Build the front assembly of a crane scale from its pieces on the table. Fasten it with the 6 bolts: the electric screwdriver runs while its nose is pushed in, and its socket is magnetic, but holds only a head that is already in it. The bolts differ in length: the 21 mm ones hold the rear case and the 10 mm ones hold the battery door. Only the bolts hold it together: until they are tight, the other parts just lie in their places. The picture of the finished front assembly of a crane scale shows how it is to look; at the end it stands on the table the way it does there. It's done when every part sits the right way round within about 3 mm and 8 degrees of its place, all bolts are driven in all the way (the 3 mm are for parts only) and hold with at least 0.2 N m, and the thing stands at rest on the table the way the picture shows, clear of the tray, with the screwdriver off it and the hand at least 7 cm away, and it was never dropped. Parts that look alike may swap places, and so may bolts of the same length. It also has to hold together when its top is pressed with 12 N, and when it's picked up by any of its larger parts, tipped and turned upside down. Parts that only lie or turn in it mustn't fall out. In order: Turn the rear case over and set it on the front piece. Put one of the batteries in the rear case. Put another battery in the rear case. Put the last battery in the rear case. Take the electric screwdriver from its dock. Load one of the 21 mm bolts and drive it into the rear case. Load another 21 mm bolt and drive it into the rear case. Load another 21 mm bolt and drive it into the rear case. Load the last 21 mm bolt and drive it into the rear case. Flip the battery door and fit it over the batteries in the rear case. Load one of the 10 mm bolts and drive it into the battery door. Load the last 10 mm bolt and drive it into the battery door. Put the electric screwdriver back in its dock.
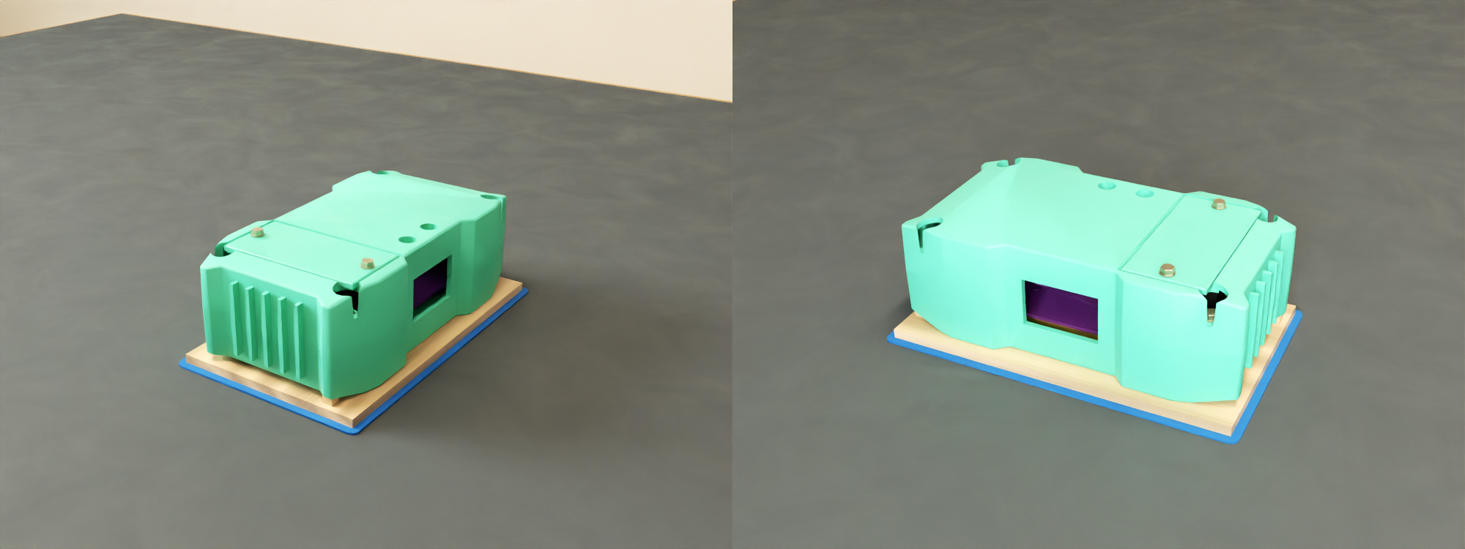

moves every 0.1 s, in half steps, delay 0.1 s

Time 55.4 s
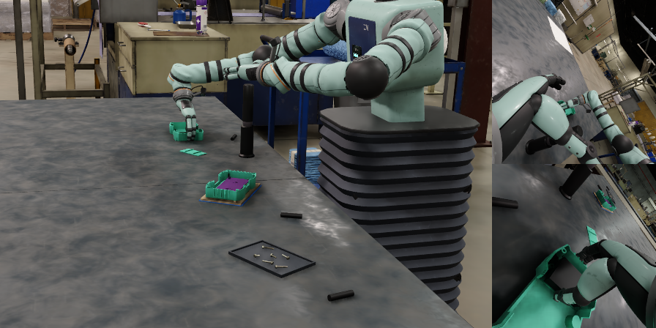C516 R457642814499600500525500403048t513510605i517569605m504571605e518581841 L503571731504485599594466491081t513531589i517390590m503389591e567562630

L461518407517452475500
L471516417513458481500
L481512435510468486500
L491508459506478492500
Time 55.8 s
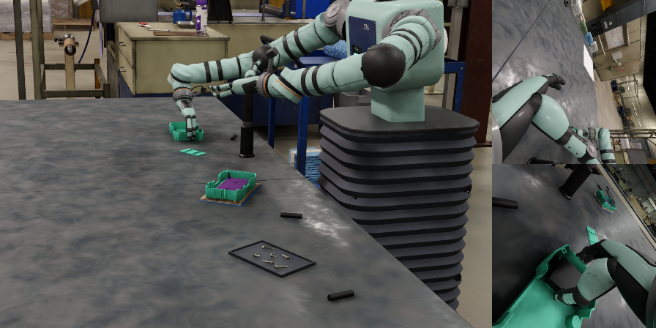C516 R457642814499600500525500403048t513510605i517569605m504571605e518581841 L493575711467475591585449517081t513531589i517390590m503389591e574554624

L496502480
hold
L503498501500500500500
hold
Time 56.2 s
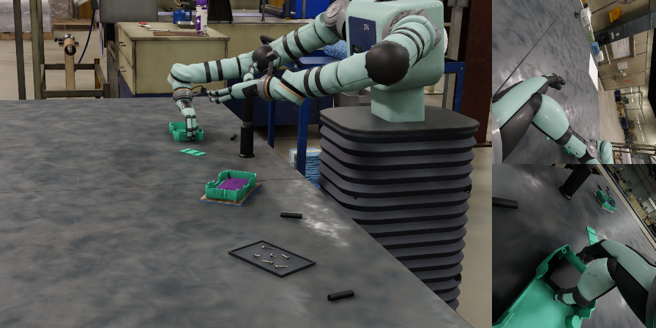C516 R457642814499600500525500403048t513510605i517569605m504571605e518581841 L492576707460475588582447522081t513531589i517390590m503389591e576553623

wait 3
L502496499
hold
hold
R502488499 Lt500499501i500501501m500501501
R502470499
